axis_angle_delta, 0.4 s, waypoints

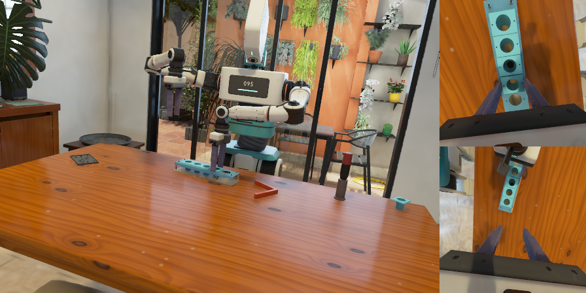R 400 -270 278, 1 1 -100, 100 0 1, 58. L 378 -41 58, 0 -2 -100, -99 13 0, 60. Base. Camera 1725 430 500, -92 -32 -23, -35 93 10

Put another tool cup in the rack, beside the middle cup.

right position: 0.0 0.0 0.0; rotation: 0.95 -0.30 -0.03 0.9
left position: 0.0 0.0 -0.3; rotation: 0.04 0.93 -0.37 0.3; gripper: 7.6
base: 0.0 0.0 0.0
